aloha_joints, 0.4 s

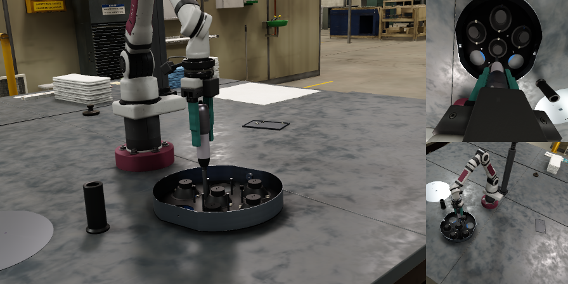R joints 13 23 107 -15 60 -42, 367 -80 154, -1 2 -100, 21 -98 -2, 35. Camera 1169 -741 435, -73 63 -27, 66 75 -5
[0.227, 0.406, 1.861, -0.256, 1.044, -0.727, 0.44]

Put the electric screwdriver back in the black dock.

[0.226, 0.409, 1.866, -0.253, 1.032, -0.722, 0.01]
